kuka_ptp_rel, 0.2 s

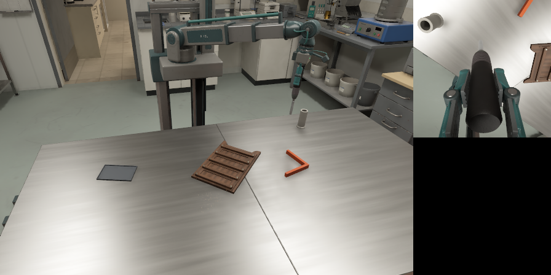R joints -44 99 118 118 -4 -101 -3, 551 458 306, 3 -7 -100, 73 -68 7, 31. Torso joints 689. Base. Camera 1616 -243 773, -81 20 -55, 24 97 0

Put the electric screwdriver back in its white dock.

PTP_REL {A1 -2.55, A2 0.00, A3 4.6, A4 4.5, A5 1.65, A6 0.22, A7 2.85}
GRIP(0.0)
